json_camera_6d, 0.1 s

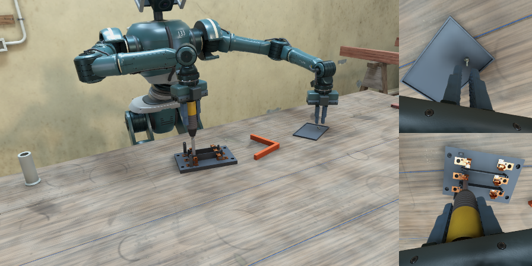R -26 -45 1022, 6 91 40, 81 -28 51, 35. L 489 -51 1270, 6 92 39, 98 1 -17, 13. Base. Camera 529, -6 -92 -40
{"right": {"position": [-0.026, -0.045, 1.022], "rotation": [-0.579, -0.296, 0.760, 0.814, -0.275, 0.512], "gripper": 0.035}, "left": {"position": [0.489, -0.051, 1.270], "rotation": [0.164, -0.397, 0.903, 0.985, 0.014, -0.173], "gripper": 0.013}, "base": [0.000, 0.000, 0.000]}

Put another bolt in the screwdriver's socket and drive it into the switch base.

{"right": {"position": [-0.026, -0.041, 1.024], "rotation": [-0.579, -0.298, 0.759, 0.814, -0.275, 0.512], "gripper": 0.020}, "left": {"position": [0.489, -0.051, 1.270], "rotation": [0.164, -0.397, 0.903, 0.985, 0.015, -0.172], "gripper": 0.013}, "base": [0.000, 0.000, 0.000]}
